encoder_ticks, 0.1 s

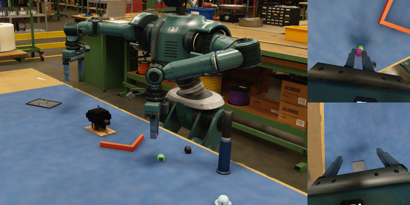R joints 85 74 -81 120 -89 95 -73, 374 -321 940, 0 0 -100, 87 49 0, 104. L joints 102 65 -115 114 -91 75 -5, 407 304 863, 0 1 -100, -79 -61 -1, 21. Torso joints 351. Base. Camera 1231 1307 1377, -60 -74 -30, -78 63 2
3021,2893,1131,3416,1039,3131,1212,104,3213,2788,734,3340,1008,2901,1991,21,351,0,0,2048

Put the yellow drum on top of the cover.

3003,2895,1119,3417,1022,3108,1211,104,3184,2703,764,3361,1004,2894,2263,0,365,0,0,2048
